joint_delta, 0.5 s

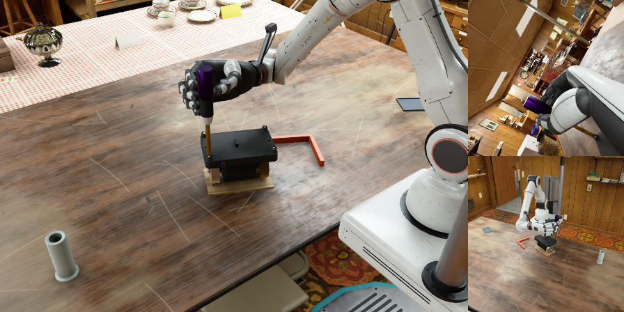R joints -7 32 110 54 117 -85, 480 333 295, -70 70 15, 71 71 -1, 27, tips 21 38 177, 30 87 178, 6 86 178, -18 85 172, -39 83 155. Torso joints 428. Camera -271 785 766, 66 -46 -60, -58 -82 0

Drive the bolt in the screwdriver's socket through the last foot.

R504504506492516467485t501536488i499478491m500489496r500496499l500500500
